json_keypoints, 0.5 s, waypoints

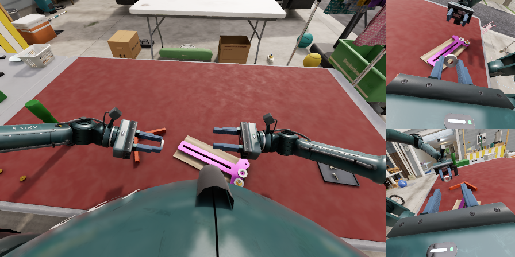R 400 -39 909, 0 100 0, 100 0 0, 49. L 374 147 887, 13 -92 -37, -99 -14 0, 31. Base. Camera 105 7 1315, 62 6 -78, 10 -100 0
{"right": {"points": [400.2, -159.1, 909.3, 365.4, -39.3, 909.4, 434.0, -39.0, 909.4]}, "left": {"points": [357.7, 257.3, 931.7, 348.5, 143.5, 886.9, 399.0, 150.8, 887.1]}, "base": [0.0, 0.0, 0.000]}

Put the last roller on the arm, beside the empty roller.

{"right": {"points": [400.2, -159.4, 910.5, 365.4, -39.6, 910.6, 434.1, -39.3, 910.8]}, "left": {"points": [393.3, 159.7, 912.7, 375.6, 39.4, 908.1, 415.6, 40.2, 908.1]}, "base": [0.0, -0.1, 0.000]}
